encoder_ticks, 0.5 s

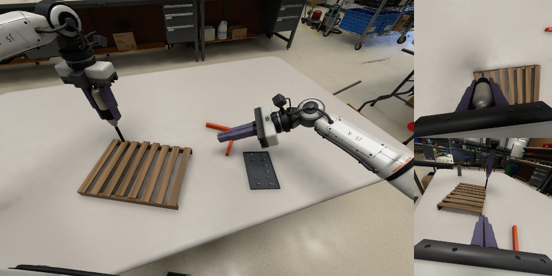R joints 57 34 -64 79 -62 57 -69, 525 0 98, 0 88 -48, 100 0 0, 2. L joints 99 52 -95 77 -85 94 24, 529 367 155, -2 1 -100, 0 -100 -1, 36. Torso joints 302. Base. Head 6 48. Camera 148 8 509, 67 7 -74, 11 -99 0
2697,2435,1320,2945,1340,2695,1262,2,3171,2638,968,2920,1081,3123,2326,36,302,0,0,2048,2121,2594

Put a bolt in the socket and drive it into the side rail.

2698,2434,1320,2944,1340,2695,1263,0,3165,2651,968,2934,1079,3106,2328,0,301,0,0,2048,2121,2594
